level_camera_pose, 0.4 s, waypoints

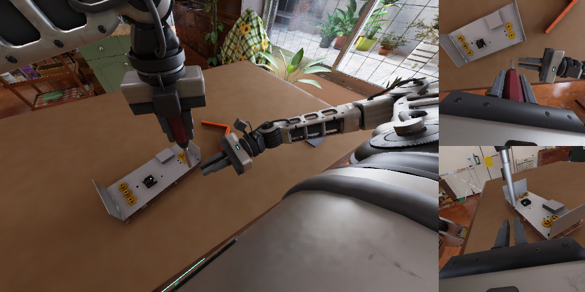R -40 357 216, -89 27 -37, -39 -3 92, 11. L -80 214 213, 1 100 0, 98 -1 20, 28. Base. Head -33 50. Camera 448, 0 77 64, 100 0 0
R490589304411527463461497592011 L480554303501600500598499520028 B500500500 E500500

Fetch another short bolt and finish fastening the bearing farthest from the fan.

R508591317417548473458478588009 L473558319500600501598500521000 E501500
